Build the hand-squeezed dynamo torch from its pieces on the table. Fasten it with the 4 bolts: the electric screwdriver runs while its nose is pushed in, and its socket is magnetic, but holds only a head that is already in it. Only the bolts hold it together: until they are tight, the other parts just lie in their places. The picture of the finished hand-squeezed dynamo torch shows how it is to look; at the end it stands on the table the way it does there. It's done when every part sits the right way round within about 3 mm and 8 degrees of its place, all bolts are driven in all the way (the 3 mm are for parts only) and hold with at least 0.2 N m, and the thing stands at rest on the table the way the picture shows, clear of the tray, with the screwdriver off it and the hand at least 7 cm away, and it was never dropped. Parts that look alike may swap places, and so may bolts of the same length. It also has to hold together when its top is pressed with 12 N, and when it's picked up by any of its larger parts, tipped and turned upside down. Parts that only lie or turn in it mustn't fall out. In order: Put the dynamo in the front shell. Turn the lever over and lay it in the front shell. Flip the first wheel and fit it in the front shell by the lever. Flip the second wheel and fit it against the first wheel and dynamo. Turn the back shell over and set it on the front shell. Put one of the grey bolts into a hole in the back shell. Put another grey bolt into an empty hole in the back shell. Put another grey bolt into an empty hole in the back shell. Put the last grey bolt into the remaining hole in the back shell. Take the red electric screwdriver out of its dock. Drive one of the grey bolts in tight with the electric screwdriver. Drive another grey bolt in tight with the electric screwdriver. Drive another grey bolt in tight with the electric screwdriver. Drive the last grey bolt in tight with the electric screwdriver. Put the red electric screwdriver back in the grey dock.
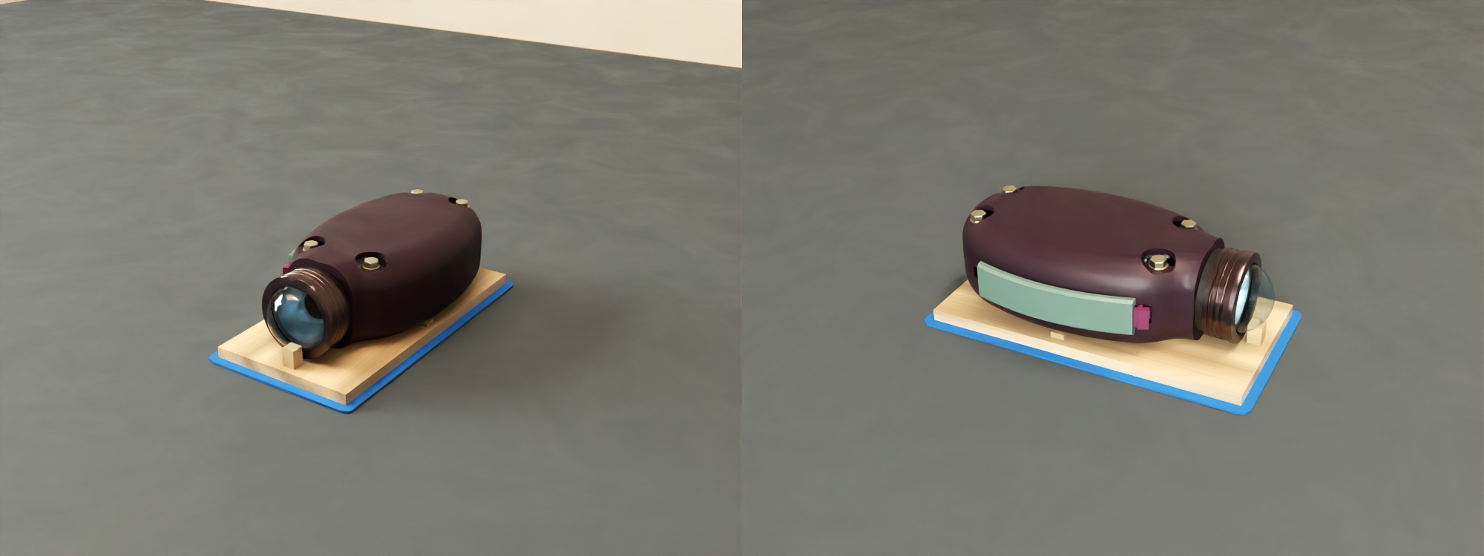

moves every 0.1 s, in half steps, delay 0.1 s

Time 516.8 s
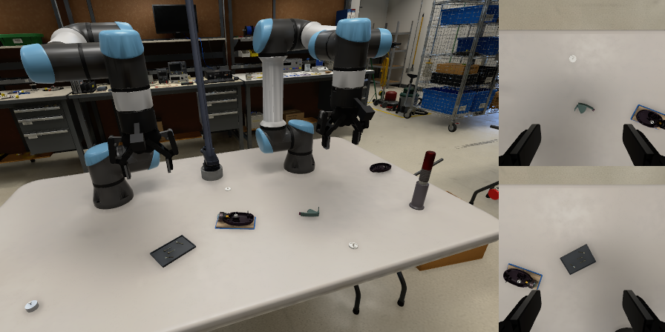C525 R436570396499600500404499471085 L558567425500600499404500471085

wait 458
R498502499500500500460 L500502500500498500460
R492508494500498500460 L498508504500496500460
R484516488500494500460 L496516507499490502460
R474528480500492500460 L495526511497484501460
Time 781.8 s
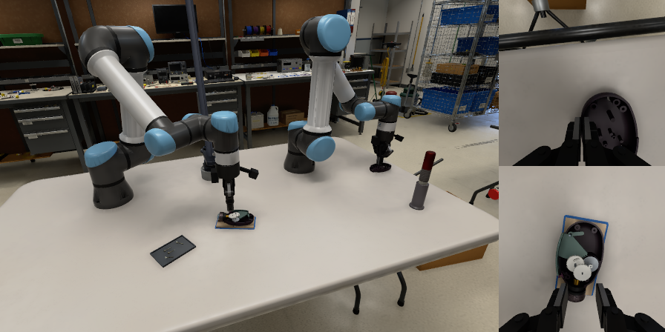C525 R478623443499600501508501400042 L650636545499600500519500402002

R504492502494514490520 L500478500
R505488503491518487500 L493466496498500504500
R506484505490524484500 L487456491497502510500
R508482506489526481500 L478448485496502513500
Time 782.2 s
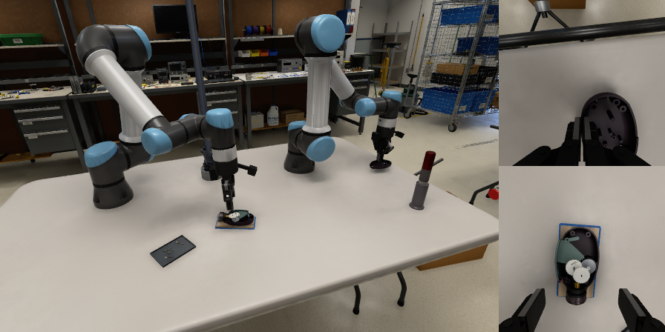C525 R479620444509599494494495400078 L649630544497600499519500402002

R508482506487528480500 L471442477494502517500
R508482506487528480500 L463442471495502520500
R508480506487528480500 L454446466498502521500
R508482506489528481500 L447458463504502524500
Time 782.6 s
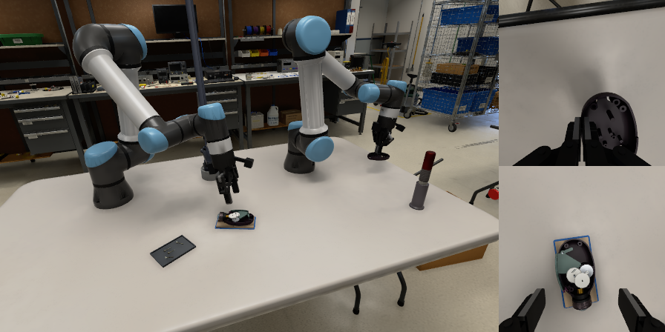C525 R481616445520596482472488405078 L641618538485599497517500401002

R508482506492526480500 L444466461509502522500
R508484506495526478500 L439476456513500522500
R509486509499524475500 L436484453517500520500
R511486510503522475500 L431490450522500520500
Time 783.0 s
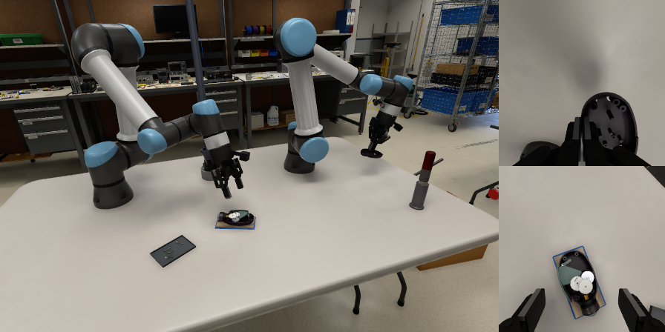C525 R483613447531591473452491413078 L628612529470595506516512402002

R511488510506520474500 L432490448522500520500
R513488511510520471500 L432490448523498521500
R512490512511518470500 L432488448523498521500
R513488511511518470500 L431488450522498520500
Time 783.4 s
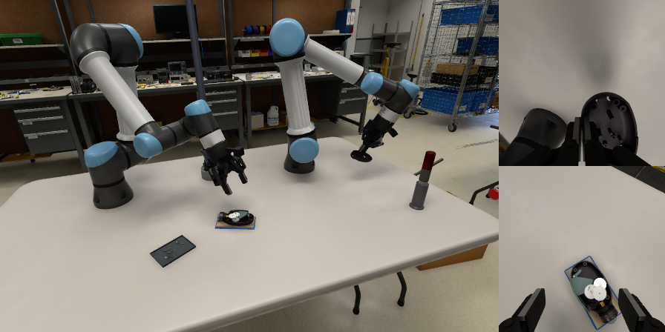C525 R486610449545585473439507421078 L613610518458588522514530406002

R513488511511520470500 L431488450522498520500
R512488512510520471500 L429490449522498520500
R513488511510518471500 L429490449522498520500
R511488510511518470500 L428490451522498520500
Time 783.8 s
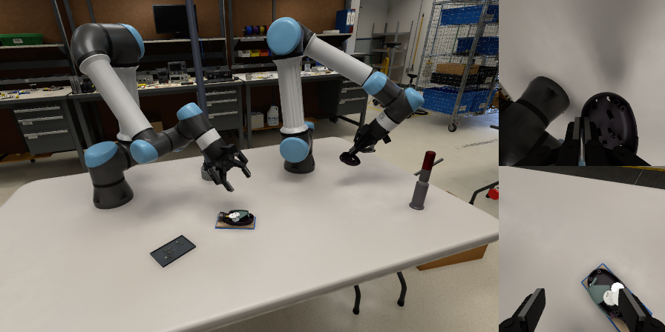C525 R488607451557577471432524431078 L600608508448579534510545411002

R511490510511518470500 L428488451522498520500
R511490510510518471500 L428488451522498520500
R513488509510518471500 L432488448522498520500
R513488509511520470500 L428488447523498520500
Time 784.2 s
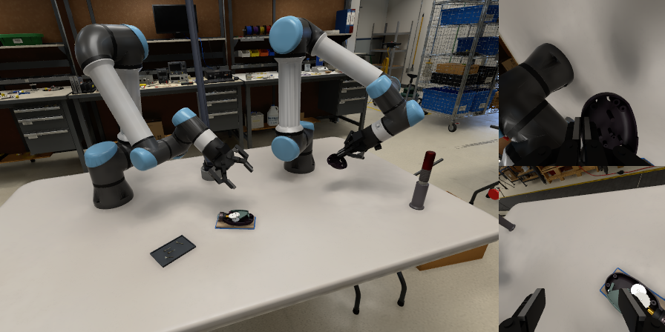C525 R490604454569564467431547445078 L583605496438563547503562421002

R511488510511520470500 L428488447523498520500
R511490510510518471500 L430490447522496520500
R511490510510518471500 L433492447522496520500
R511490510508520470500 L433492447523496521500
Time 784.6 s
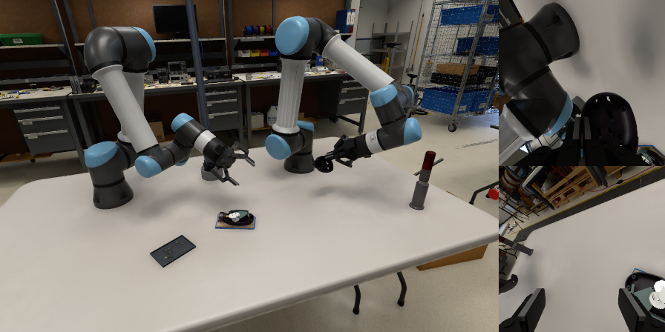C525 R493601456577551461436565460078 L567602485431545556494574433002

R511488510508520470500 L432492448523496520500
R512488508510520471500 L432490448522496520500
R512488508511520470500 L431490446522498518500
R512488508509518469500 L432490448524498519500
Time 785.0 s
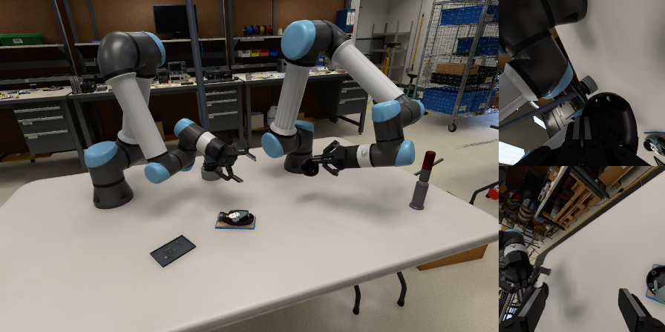C525 R495598458580538453447581474078 L553600474426526561485583446002

R512488508508520470500 L430488447523496520500
R512488508509520473500 L431486446523496521500
R514488507509518473500 L433486447524496519500
R516494504507514477500 L434488449524496519500
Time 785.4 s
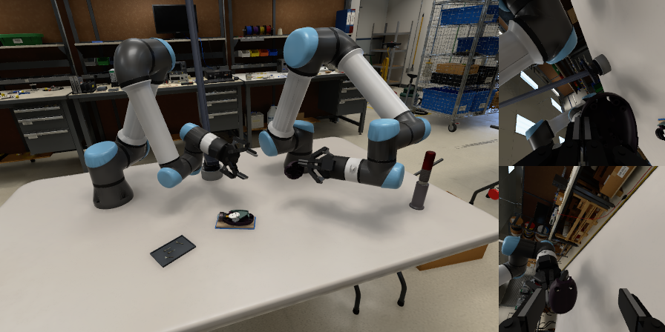C525 R497595459579525444462592487078 L538597463423505564474588461002

R518498495504512482500 L435492452522496518500
R521500488502508487500 L443494458519498516500
R523502485502506492500 L451494464515498514500
R518504487 L465494471513496511500
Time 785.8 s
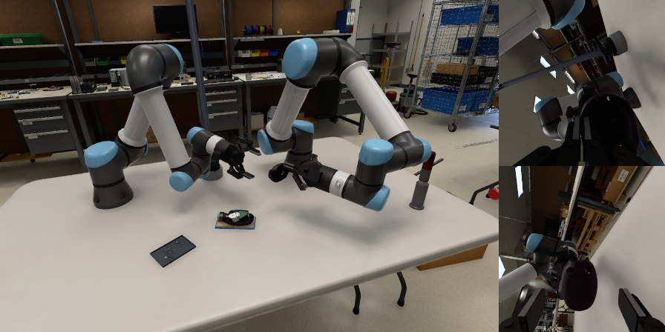C525 R501595458577519439470595492078 L527595455423490563465589471002

R512502490 L478496480510498507500
R507502495 L489498490504498504500
L495500497
hold
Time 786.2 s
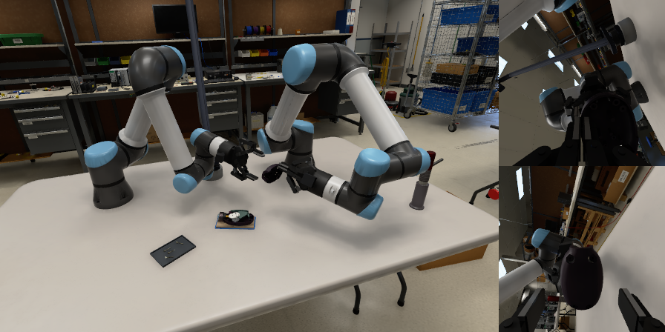C525 R504596456577518439471595492078 L522594451423483561461589476002

hold
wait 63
R501500498
R504502496
R512504490498500499500
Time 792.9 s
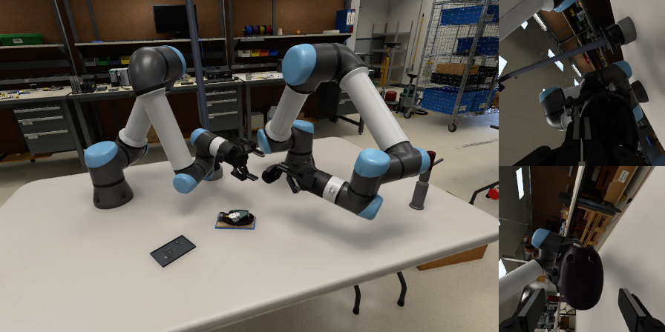C525 R504596456577518439471595492078 L522594451423483561461589476002

R521504484496500498500
R528506480496500498500
R529508478496500498500
R526506479
